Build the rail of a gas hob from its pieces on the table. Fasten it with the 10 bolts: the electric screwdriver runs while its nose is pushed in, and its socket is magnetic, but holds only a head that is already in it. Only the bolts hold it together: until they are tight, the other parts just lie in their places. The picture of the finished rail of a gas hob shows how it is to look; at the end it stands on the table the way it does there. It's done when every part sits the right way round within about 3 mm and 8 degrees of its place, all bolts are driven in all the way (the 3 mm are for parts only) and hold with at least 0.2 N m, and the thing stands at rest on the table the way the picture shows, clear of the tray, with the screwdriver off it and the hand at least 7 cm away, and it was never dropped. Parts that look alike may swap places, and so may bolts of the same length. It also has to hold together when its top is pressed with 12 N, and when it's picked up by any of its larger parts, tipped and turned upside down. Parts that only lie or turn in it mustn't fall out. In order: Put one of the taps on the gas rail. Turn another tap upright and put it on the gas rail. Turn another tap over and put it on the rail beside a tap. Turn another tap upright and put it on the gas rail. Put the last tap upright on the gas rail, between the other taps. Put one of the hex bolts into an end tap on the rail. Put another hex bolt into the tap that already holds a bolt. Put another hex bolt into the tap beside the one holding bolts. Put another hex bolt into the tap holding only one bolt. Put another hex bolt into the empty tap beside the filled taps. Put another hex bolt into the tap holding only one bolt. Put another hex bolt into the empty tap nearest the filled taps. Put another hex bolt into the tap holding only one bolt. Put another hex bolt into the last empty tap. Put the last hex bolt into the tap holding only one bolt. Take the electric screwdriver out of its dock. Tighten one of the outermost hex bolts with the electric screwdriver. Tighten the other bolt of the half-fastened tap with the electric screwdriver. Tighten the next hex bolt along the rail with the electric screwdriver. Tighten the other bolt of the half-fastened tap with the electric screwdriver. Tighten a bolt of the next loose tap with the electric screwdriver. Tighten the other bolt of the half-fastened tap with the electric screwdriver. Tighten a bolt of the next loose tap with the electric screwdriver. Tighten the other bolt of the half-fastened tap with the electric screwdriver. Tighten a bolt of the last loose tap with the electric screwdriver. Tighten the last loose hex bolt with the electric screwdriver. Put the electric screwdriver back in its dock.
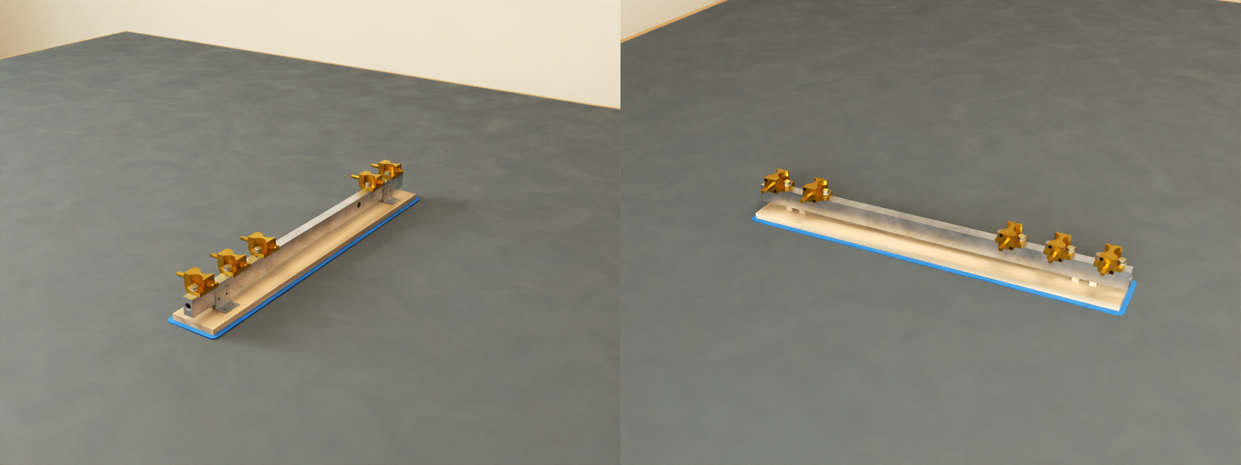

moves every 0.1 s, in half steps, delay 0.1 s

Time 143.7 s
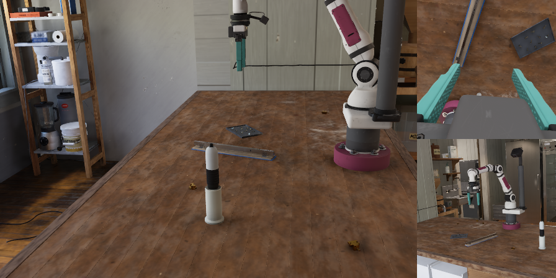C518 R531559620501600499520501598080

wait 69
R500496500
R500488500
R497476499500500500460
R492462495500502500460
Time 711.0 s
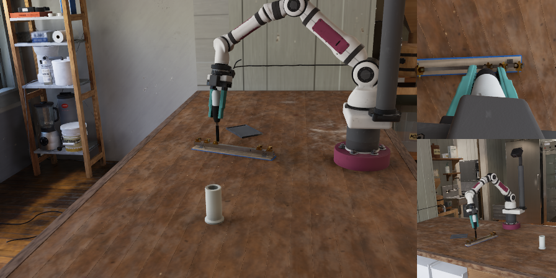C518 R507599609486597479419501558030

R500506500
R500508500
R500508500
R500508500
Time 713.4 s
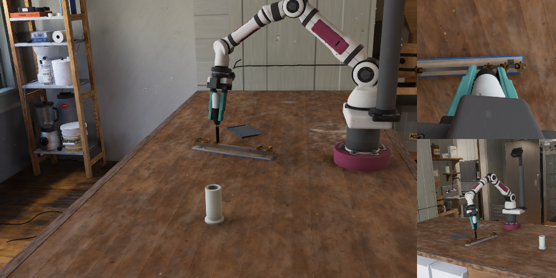C518 R507601609486597479419501558030

hold
R500510500
hold
hold
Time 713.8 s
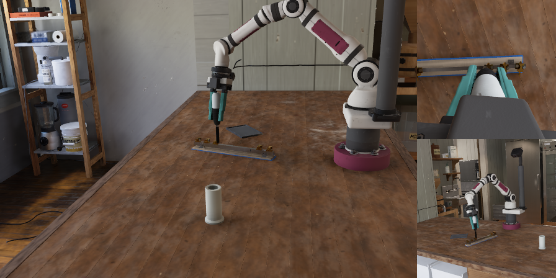C518 R507601609486597479419501558030

hold
R500510500
hold
hold
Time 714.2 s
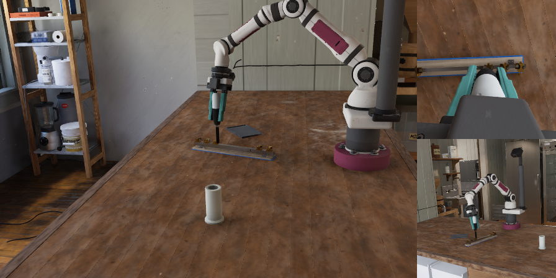C518 R507602609486597479419501558030

hold
R500510500
hold
hold
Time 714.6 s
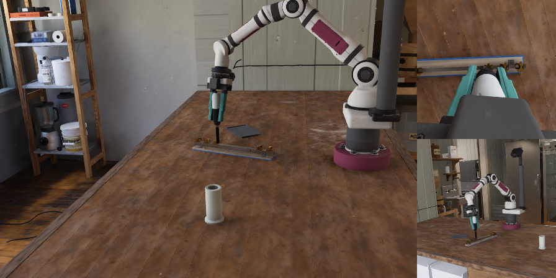C518 R507602609486597479419501558030

hold
hold
hold
hold
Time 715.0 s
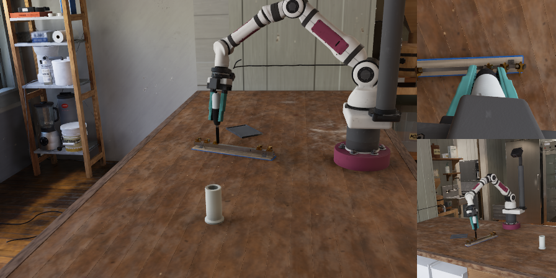C518 R507602609486597479419501558030

R500508500
R500506500
R499502498
R499502498500496500500
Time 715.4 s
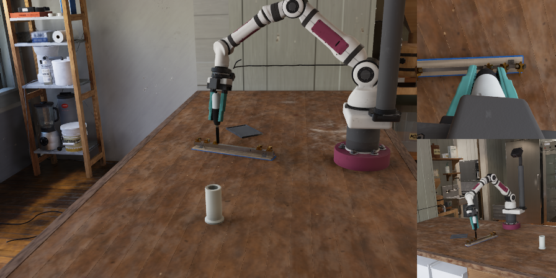C518 R507602609486597479419501558030

R499502498500492500500
R500502500500492500500
R499500498501494502500
R499500498
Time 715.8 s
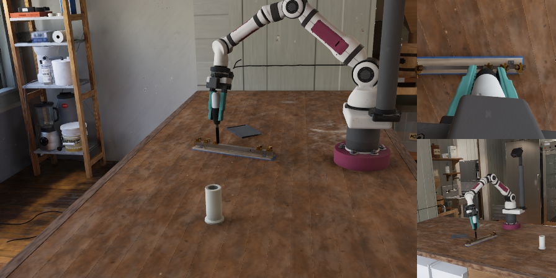C518 R507601609488597479417501555030

R500498500
R501496502498500501500
R499494503
R498490501
